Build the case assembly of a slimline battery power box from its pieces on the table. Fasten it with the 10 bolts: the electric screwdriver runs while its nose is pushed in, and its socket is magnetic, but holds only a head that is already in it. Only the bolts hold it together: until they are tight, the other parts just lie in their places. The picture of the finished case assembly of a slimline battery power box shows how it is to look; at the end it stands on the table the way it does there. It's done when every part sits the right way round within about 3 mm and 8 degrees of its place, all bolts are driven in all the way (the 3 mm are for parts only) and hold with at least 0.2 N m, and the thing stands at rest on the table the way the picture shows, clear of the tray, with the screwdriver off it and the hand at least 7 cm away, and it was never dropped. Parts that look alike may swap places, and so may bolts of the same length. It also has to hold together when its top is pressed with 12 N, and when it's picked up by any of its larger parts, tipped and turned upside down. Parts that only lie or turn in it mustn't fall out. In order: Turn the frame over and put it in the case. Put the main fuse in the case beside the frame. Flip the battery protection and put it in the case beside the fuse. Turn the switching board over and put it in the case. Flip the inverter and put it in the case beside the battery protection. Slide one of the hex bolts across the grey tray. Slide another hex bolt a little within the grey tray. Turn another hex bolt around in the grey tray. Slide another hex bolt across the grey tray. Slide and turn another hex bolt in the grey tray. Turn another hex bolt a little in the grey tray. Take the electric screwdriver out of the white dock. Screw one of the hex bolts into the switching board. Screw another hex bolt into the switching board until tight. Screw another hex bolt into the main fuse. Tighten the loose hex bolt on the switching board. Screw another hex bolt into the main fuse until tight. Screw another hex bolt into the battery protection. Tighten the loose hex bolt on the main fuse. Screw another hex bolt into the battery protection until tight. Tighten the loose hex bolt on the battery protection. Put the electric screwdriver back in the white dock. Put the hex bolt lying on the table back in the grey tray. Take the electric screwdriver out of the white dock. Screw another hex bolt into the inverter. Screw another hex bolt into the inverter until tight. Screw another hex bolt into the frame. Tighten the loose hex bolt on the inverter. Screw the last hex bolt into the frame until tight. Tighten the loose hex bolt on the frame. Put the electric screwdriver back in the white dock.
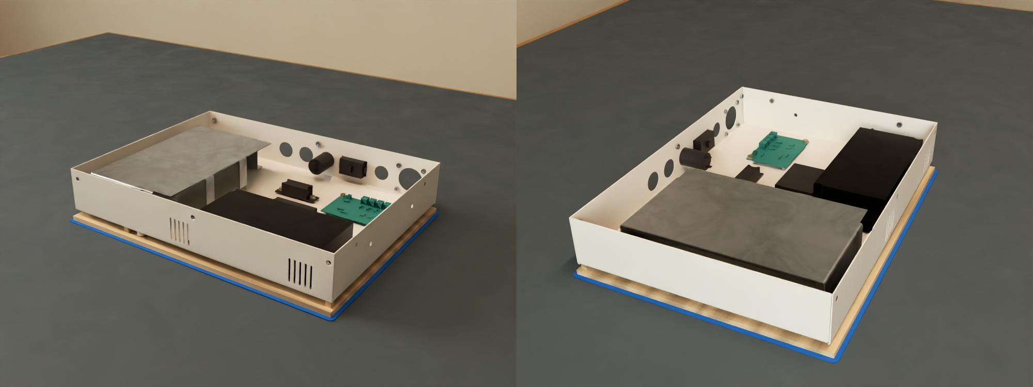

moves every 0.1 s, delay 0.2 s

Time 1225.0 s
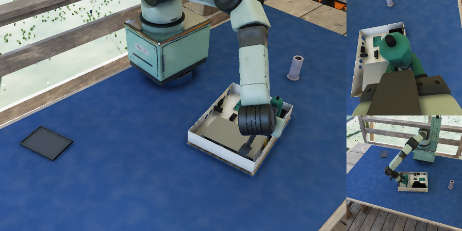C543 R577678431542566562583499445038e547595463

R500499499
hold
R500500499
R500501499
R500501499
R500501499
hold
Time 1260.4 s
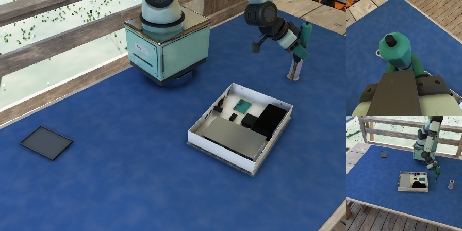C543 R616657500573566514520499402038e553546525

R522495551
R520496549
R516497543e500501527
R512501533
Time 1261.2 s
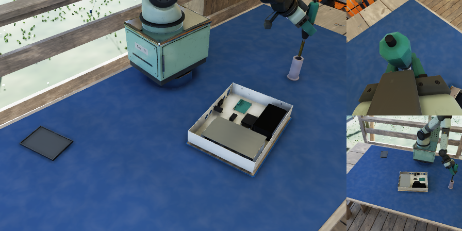C543 R630657534573566514520499402038e554546545

hold
hold
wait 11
R499501500
R499507501
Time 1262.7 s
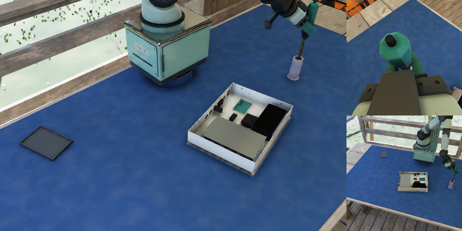C543 R631658534574566514520499402038e555547545

R500516501
R500525500
R500532500
R500535500e525530508
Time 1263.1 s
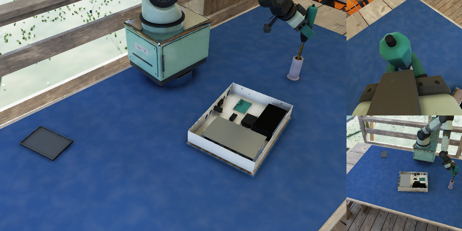C543 R631664534573566514520499402038e559551546

R499533500
R499526500
R500518500
R500512500
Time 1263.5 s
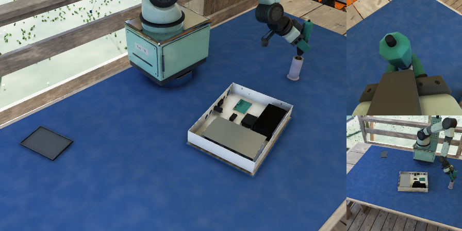C543 R631678534574566514520499402038e569563549

R500507500
hold
R500501500
hold
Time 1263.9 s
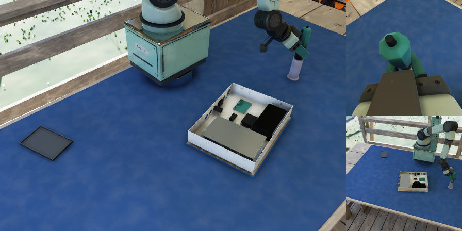C543 R631682534574566514520499402038e571567549

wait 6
R500500500500500500518
hold
hold
hold
hold
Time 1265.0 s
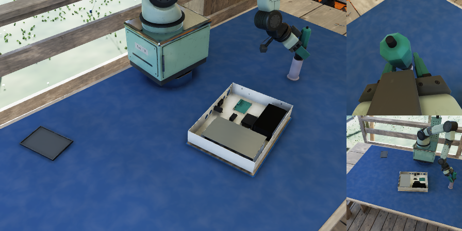C543 R631682535574566514520499402056e571566549

R496499499
R491496498
R483491496
R475488496
R476483496e488483499
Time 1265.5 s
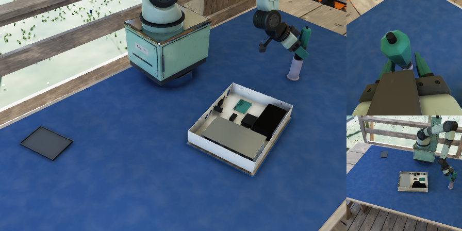C543 R628681534573566514520499402056e570564548

R482479497
R490479498
R495484499
R497490499
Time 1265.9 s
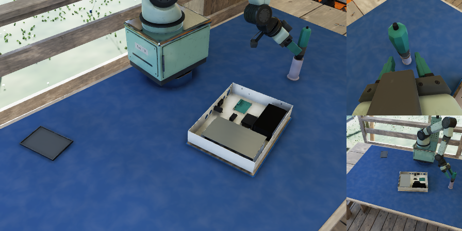C543 R619673532574566514520499402056e564556547

R499496500
R500499500
hold
hold
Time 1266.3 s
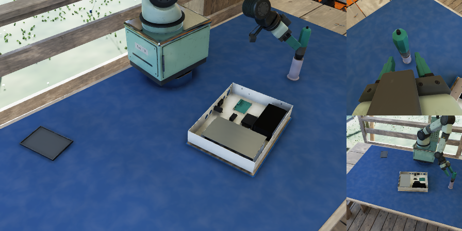C543 R618670532573566514520499402056e561553547

hold
hold
hold
hold
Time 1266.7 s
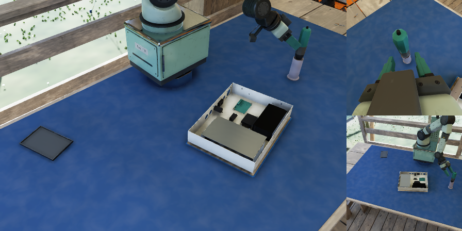C543 R618670532573566514520499402056e561553547

hold
hold
hold
hold
